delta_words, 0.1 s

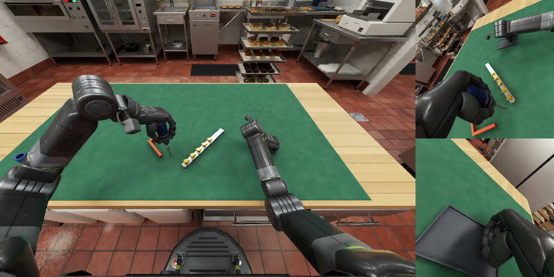R 308 591 428, 13 99 2, 99 -13 11, 0, tips 18 40 104, 20 53 106, 6 44 64, -10 41 57, -21 41 52. L -146 359 314, 1 100 0, -71 0 -71, 25, tips 15 -24 124, 24 -64 126, 6 -64 125, -10 -43 56, -22 -42 51. Base. Head 0 46. Camera 588, 0 76 65, 100 0 0

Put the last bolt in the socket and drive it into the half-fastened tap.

R down 3 tipaway 0 open 1t500504499i501497498m500500499r500500500l500501499 L up 1 tipaway 0 close 15t504466487i496518493m500514493r499500500l500500500
